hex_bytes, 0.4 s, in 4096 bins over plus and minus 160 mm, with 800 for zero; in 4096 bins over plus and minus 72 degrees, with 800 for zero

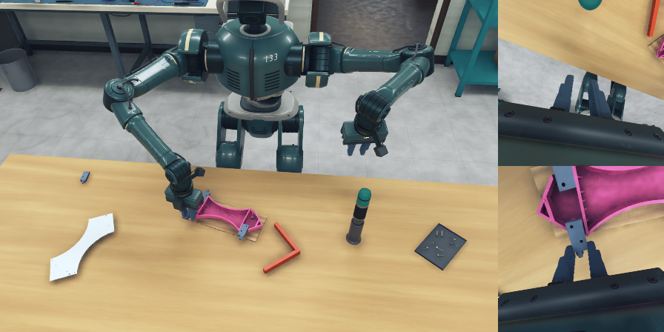R -238 1071 826, 1 100 1, 92 0 -38, 21. L 278 822 850, -1 96 27, -100 0 -5, 25. Base. Camera 1123, -3 72 70, 100 4 0

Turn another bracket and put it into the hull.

80480E8AF800800800DEC800800800800800800C64800800800
